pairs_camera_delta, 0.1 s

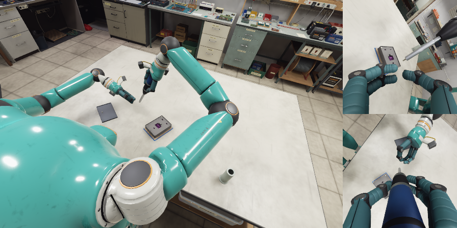R -109 -133 729, -44 45 78, -13 -89 44, 27, tips 0 -23 145, 12 21 146, -12 21 146. L -207 -69 849, 79 59 14, 13 6 -99, 8, tips 0 13 129, 12 -12 131, -12 -12 131. Base. Camera 1530, 8 -66 -74

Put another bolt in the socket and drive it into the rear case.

R: position x=+30 y=+16 z=+10 rotation rx=-1.1 ry=+2.4 rz=-4.9 grip=-15 thumb thumb_x=+0 thumb_y=+31 thumb_z=-15 index index_x=+0 index_y=-23 index_z=-9 middle middle_x=+0 middle_y=-25 middle_z=-11 | L: position x=-19 y=-10 z=+0 rotation rx=+4.6 ry=+2.3 rz=+1.7 grip=-1 thumb thumb_x=+0 thumb_y=+0 thumb_z=+0 index index_x=+0 index_y=+0 index_z=+0 middle middle_x=+0 middle_y=+0 middle_z=+0 | base forward=+0 left=+0 turn_left=+0.0
